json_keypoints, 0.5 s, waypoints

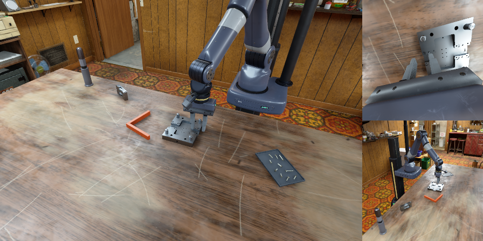R 505 -137 815, 5 3 -100, 9 -100 -3, 33. Base. Camera 1113 52 1318, -74 -32 -60, -41 91 2
{"arm": {"points": [498.8, -140.8, 935.1, 502.2, -110.4, 816.0, 507.1, -163.5, 814.5]}, "base": [0.0, 0.0, 0.000]}

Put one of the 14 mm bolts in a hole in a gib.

{"arm": {"points": [470.2, -68.5, 955.1, 492.4, -27.6, 842.5, 506.8, -66.6, 838.9]}}
